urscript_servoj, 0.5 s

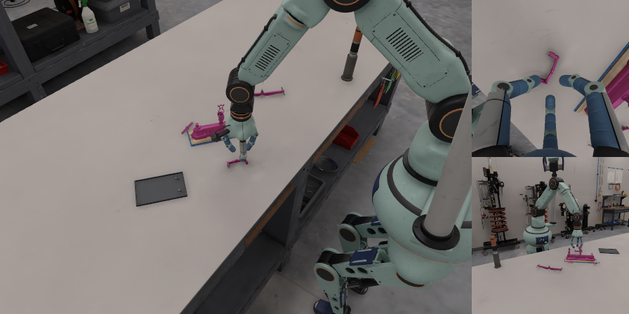R joints -21 36 105 -12 30 76, 442 164 51, 3 -4 -100, 69 -72 5, 36, tips 0 -26 146, 22 13 147, -23 13 147. Torso joints 253. Base. Camera -13 787 836, 42 -55 -73, -80 -60 -1
servoj([-0.3588, 0.6232, 1.8347, -0.2031, 0.5301, 1.3304])
rq_move(190)
set_thumb([0.000, -0.026, 0.146])
set_index([0.022, 0.013, 0.147])
set_middle([-0.023, 0.013, 0.147])
set_torso([0.253])
set_base([0.000, 0.000, 0.0000])

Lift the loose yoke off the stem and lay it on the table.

servoj([-0.3354, 0.6258, 1.8177, -0.0953, 0.5503, 1.2133])
rq_move(191)
set_thumb([0.000, -0.027, 0.146])
set_middle([-0.022, 0.013, 0.147])
